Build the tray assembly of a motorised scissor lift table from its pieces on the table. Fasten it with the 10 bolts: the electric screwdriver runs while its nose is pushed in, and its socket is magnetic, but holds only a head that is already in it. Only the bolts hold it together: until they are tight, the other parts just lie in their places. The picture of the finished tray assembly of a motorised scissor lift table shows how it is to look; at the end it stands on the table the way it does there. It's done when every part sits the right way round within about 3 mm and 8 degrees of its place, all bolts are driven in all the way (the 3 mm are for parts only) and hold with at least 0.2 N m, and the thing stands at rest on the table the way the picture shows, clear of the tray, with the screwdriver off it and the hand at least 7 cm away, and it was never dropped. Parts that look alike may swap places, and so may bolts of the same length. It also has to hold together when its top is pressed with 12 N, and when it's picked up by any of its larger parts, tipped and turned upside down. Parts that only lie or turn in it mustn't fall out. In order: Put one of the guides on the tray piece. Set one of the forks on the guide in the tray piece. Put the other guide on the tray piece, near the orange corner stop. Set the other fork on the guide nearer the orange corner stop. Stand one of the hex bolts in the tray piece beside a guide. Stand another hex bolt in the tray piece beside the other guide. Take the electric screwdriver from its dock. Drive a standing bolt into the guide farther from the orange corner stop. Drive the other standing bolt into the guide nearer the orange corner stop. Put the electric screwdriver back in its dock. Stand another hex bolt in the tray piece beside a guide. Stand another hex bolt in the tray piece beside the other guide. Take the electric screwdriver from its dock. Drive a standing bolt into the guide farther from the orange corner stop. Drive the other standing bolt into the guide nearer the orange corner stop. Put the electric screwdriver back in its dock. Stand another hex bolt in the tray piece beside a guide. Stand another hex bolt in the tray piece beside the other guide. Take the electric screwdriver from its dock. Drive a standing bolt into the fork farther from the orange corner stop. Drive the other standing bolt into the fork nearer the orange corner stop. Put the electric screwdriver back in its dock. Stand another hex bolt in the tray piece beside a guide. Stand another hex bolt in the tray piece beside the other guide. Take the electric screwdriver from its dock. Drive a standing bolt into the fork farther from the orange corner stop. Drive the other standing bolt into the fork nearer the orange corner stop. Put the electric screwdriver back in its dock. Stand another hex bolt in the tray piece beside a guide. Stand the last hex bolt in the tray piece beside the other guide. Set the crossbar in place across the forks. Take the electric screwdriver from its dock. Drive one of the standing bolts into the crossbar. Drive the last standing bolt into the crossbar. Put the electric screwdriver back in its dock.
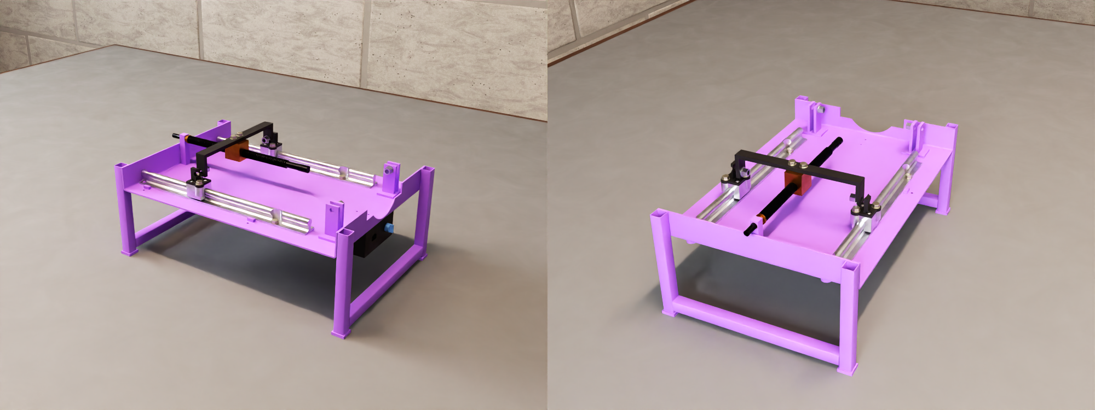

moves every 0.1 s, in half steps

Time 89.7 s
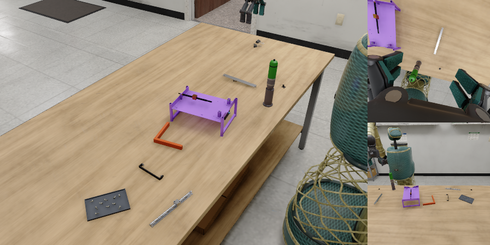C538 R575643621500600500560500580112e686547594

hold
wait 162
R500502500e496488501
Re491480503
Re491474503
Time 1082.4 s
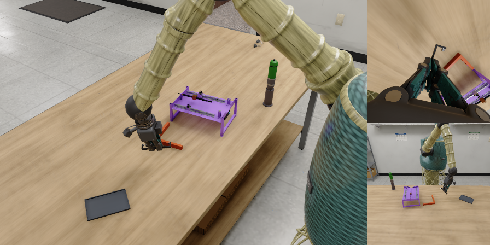C538 R470710488515595528497472596002e523554457

R525446529516442468500
R525448529516444465500e514482483
R528452532515446461500
R530454537512446458500
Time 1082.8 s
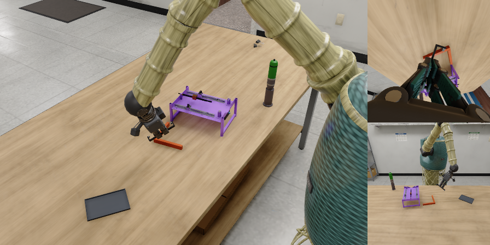C538 R476699495524586546450471581002e526550454

R532458542511448456500
R533462546511452454500
R534466547509454449500
R537470547507456449500
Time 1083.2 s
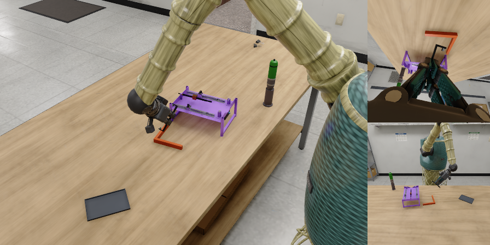C538 R483691505533572561417491555002e528548455

R540474550505458448500
R541476552505460445500
R543480550505462442500e490512510
R541482549504464441500
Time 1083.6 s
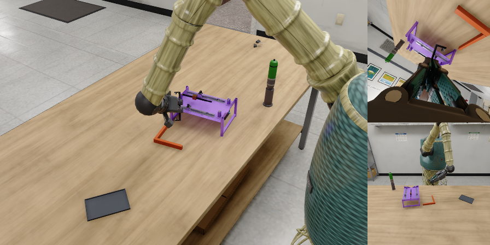C538 R492686516539555574408528528002e527549457

R540490547503468439500
R542498546503472439500
R537506545501474438500e467536509
R536514543501476435500
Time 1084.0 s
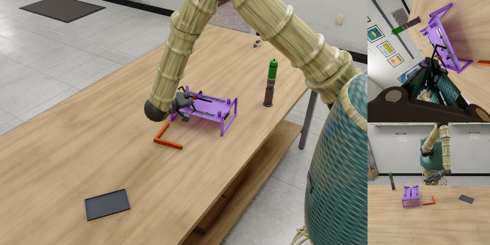C538 R501685527544535583427568510002e523554459

R535524542500480434500
R533530537498484435500e453564512
R530538537498488438500
R525544537500492445500
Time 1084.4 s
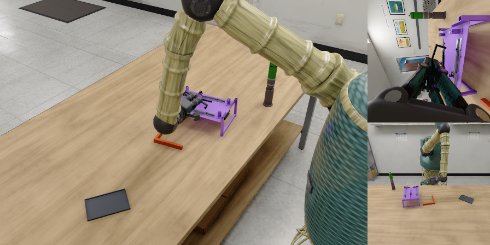C538 R508693535547514587467594502002e512568462

R519548531501494452500e454578516
R516550526499496459500
R514546520498498469500
R511544514498498477500
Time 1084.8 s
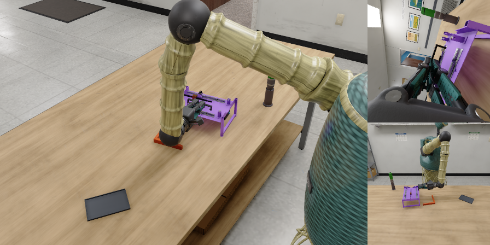C538 R512704541547502588496600500002e503585466

R506540506499498487500
R506536500500500494500
R504530499
R500522500e493520510
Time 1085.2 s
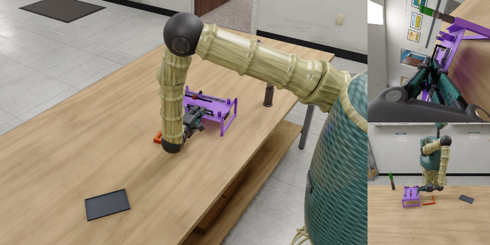C538 R513711542547500588500600500002e499594466

R499516499
R500510500
hold
R500500500
hold
